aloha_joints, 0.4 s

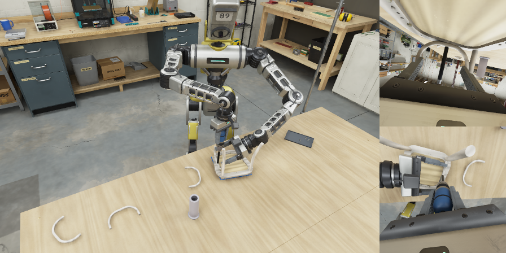R joints 91 6 -94 69 92 -88 23, 497 9 185, 0 -1 -100, 64 -76 1, 35. L joints 55 38 -83 83 135 -28 99, 495 18 82, 21 -88 -41, 97 24 -1, 92. Torso joints 409. Base. Camera 1369 -120 907, -80 -1 -60, -3 100 2
[0.963, 0.662, -1.450, 1.449, 2.351, -0.491, 1.731, 0.83, 1.592, 0.112, -1.636, 1.205, 1.611, -1.531, 0.393, 0.31, 0.409, 0.000, 0.000, 0.000]

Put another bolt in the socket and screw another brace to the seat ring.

[0.966, 0.660, -1.454, 1.447, 2.351, -0.489, 1.738, 0.90, 1.591, 0.114, -1.633, 1.210, 1.609, -1.527, 0.397, 0.23, 0.408, 0.000, 0.000, 0.000]
